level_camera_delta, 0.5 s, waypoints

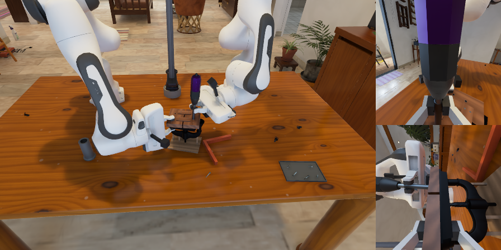R -58 536 671, 89 0 46, 1 100 -1, 34. L 31 468 679, -88 0 -47, -47 -5 88, 10. Camera 669, 1 63 78, 100 -1 0

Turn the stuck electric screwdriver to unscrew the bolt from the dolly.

R497501499501500501466 L499500502499500498518
